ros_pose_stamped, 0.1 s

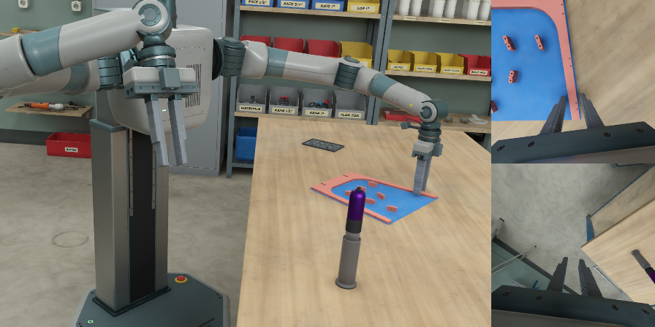R 586 -418 312, 40 -14 -90, 19 98 -6, 27. L 644 577 18, 0 0 -100, -11 99 0, 36. Base. Camera 1299 -1021 632, -63 71 -33, 73 68 6
right_pose: {position: {x: 0.5855, y: -0.4178, z: 0.3121}, orientation: {x: 0.085, y: 0.972, z: -0.052, w: 0.212}}
right_gripper: {position: 0.0273}
left_pose: {position: {x: 0.6436, y: 0.5772, z: 0.0185}, orientation: {x: 0.054, y: -0.999, z: -0.001, w: 0.001}}
left_gripper: {position: 0.0363}
base: {forward: 0.0000, left: 0.0000, turn_left: 0.000}

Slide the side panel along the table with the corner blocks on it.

right_pose: {position: {x: 0.5853, y: -0.4178, z: 0.3122}, orientation: {x: 0.085, y: 0.972, z: -0.051, w: 0.212}}
left_pose: {position: {x: 0.6440, y: 0.5768, z: 0.0148}, orientation: {x: 0.053, y: -0.999, z: -0.001, w: -0.001}}
